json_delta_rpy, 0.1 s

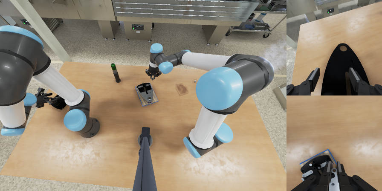R 493 -28 108, 0 0 -100, -6 -100 0, 13. L 264 751 71, 70 -15 -70, -32 -94 -12, 68. Camera -95 5 846, 48 4 -88, 8 -100 0

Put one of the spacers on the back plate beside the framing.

{"right": {"position": {"x": -1.5, "y": 6.5, "z": -8.5}, "grip": 0.10}}
